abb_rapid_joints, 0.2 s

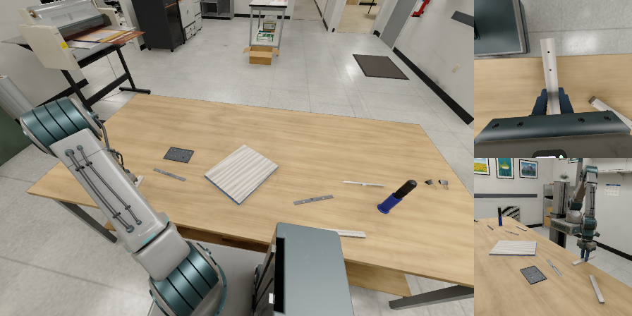R joints 32 47 -6 100 8 34 46, 488 -308 56, 0 1 -100, 100 2 0, 21. Torso joints 531. Base. Head -80 47. Camera -62 72 783, 12 -67 -73, -98 -17 0
MoveAbsJ [31.6,47.4,-5.9,99.6,8.1,33.5,46.3], vmax, fine, tool0;
g_MoveTo 20.8;
Set_torso [531.3];
Set_base [0.0,0.0,0.0];
Set_head [-80.0,46.8];

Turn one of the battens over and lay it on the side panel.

MoveAbsJ [37.8,45.4,-4.5,103.1,6.2,31.8,37.9], vmax, fine, tool0;
g_MoveTo 0.1;
